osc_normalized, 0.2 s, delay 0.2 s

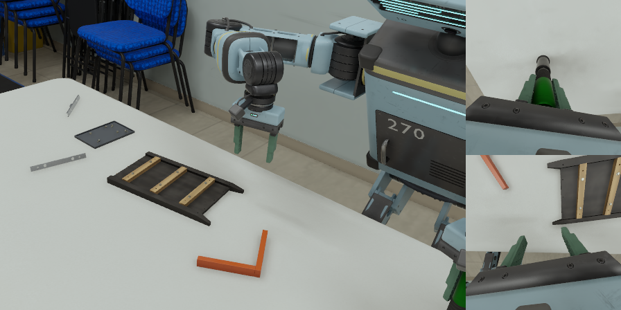R 393 -298 903, -1 0 -100, 26 -97 -1, 70. L 544 225 915, 0 0 -100, -33 -95 0, 31. Base. Camera 1217 255 1461, -70 -52 -50, -63 77 8

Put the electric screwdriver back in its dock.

[0.000, 0.000, 0.000, 0.000, 0.000, 0.000, -0.27, 0.000, 0.000, 0.000, 0.000, 0.000, 0.000, 1.00, 0.000, 0.000, 0.000]
